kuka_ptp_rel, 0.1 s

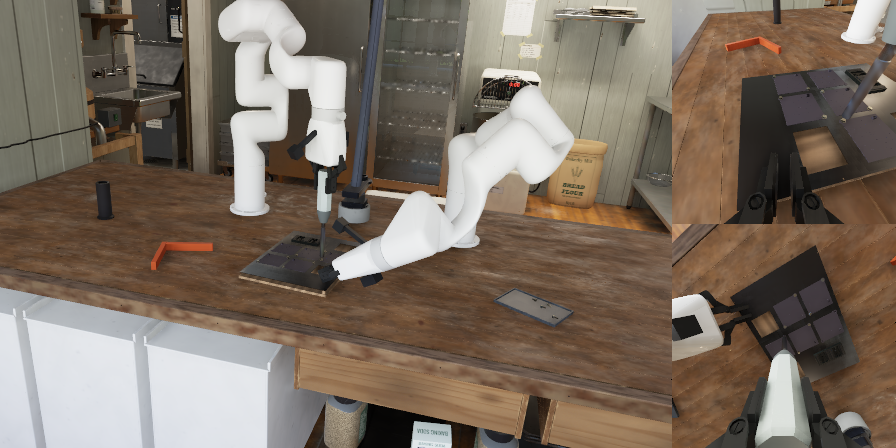R joints 42 1 4 116 0 62 79, 391 12 226, 1 1 -100, -55 -84 -1, 34. L joints 139 -57 -122 118 17 39 -116, 499 67 42, -25 -80 -54, -95 30 0, 12. Camera 1652 373 604, -91 -24 -35, -27 96 5

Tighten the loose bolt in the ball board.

R: PTP_REL {A1 0.00, A2 0.06, A3 0.01, A4 0.02, A5 0.00, A6 -0.08, A7 0.02}
R: GRIP(0.0)
